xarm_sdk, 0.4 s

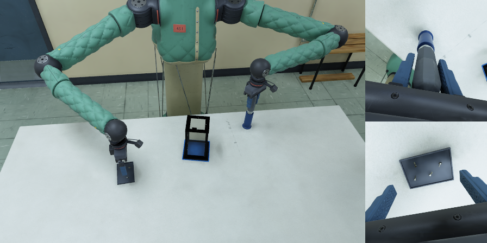R 764 -343 84, 0 0 -100, 100 8 0, 109. L 523 286 167, 1 0 -100, 58 -81 0, 40. Base. Camera 1534 -140 1114, -69 5 -72, 8 100 -1
right.set_servo_cartesian([763.9, -343.2, 84.2, -179.8, 0.0, 94.6])
right.set_gripper_position(844)
left.set_servo_cartesian([523.2, 285.8, 167.3, 179.8, -0.4, 35.5])
left.set_gripper_position(308)
base.move(0.0, 0.0, 0.0)

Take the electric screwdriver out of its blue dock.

right.set_servo_cartesian([768.3, -364.0, 72.2, -179.8, 0.0, 95.4])
left.set_servo_cartesian([522.9, 284.8, 164.2, 179.7, -0.5, 35.5])
left.set_gripper_position(138)
